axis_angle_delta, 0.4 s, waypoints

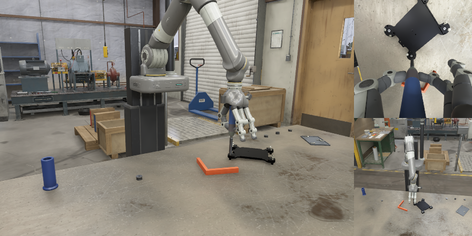R 559 127 134, 1 0 -100, 100 1 1, 22, tips 0 -26 157, 30 95 177, 0 20 160, -30 95 176. Base. Camera 1361 -598 426, -85 48 -22, 49 87 0

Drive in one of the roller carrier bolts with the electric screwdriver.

position: -0.1 0.0 -0.4; rotation: -0.01 0.30 -0.95 0.1; gripper: 0.8; thumb: 0.0 1.4 -0.6; index: 0.0 0.0 0.0; middle: 0.0 -2.6 -1.6; ring: 0.0 0.0 0.0
base: 0.0 0.0 0.0
